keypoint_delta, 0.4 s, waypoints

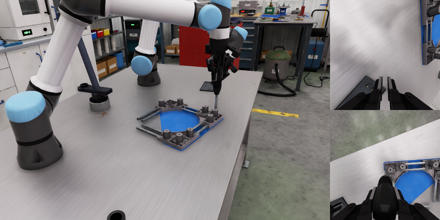R 206 322 998, 0 100 2, -70 1 -71, 34. L 254 452 1276, -46 87 -17, -76 -48 -44, 10. Camera 1283, -2 43 90, 100 4 0

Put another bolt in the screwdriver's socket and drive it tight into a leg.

R500499500493499493507499508 L475492527551530523555513501
